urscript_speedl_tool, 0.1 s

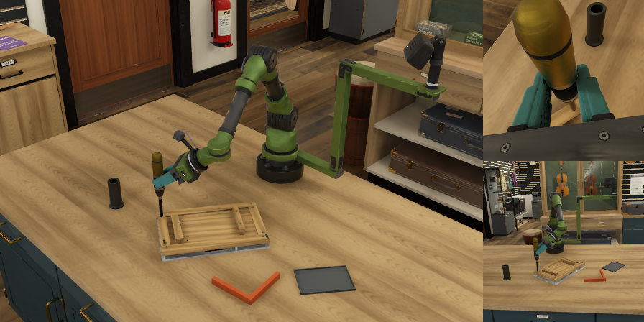R -234 879 1414, -80 56 19, 22 -1 98, 31. Camera 1051, 0 50 87, 100 0 0

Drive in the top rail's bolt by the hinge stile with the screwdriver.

speedl(in_tool([0.000, 0.000, 0.000, 0.00, 0.00, 0.00]), a=5)
rq_move(254)
